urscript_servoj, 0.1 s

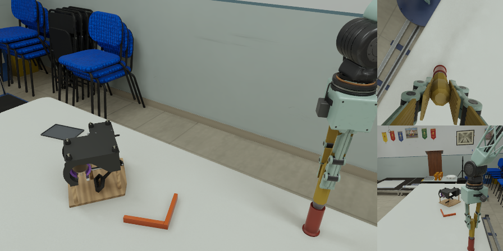R joints 49 14 130 0 36 17, 366 -394 960, -1 0 -100, 92 40 0, 32. Torso joints 6. Base. Camera 1094 -342 1461, -73 -47 -49, -55 83 2
servoj([0.8635, 0.2514, 2.2614, -0.0032, 0.6302, 0.3024])
rq_move(209)
set_torso([0.006])
set_base([0.000, 0.000, 0.0000])

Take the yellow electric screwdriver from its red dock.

servoj([0.8638, 0.2249, 2.2427, -0.0021, 0.6737, 0.3011])
rq_move(255)
set_base([0.000, 0.000, -0.0001])
